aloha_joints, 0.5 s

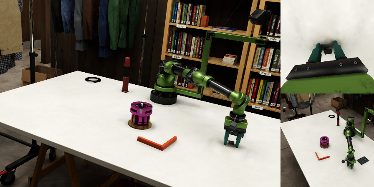R joints -44 80 47 24 -77 103 -162, 358 493 13, -5 -1 -100, 20 -98 0, 41. Camera 1676 620 633, -86 -40 -32, -45 89 9
[-0.776, 1.404, 0.826, 0.417, -1.337, 1.793, -2.827, 0.44]

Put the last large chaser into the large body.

[-0.778, 1.405, 0.825, 0.414, -1.337, 1.796, -2.830, 0.01]
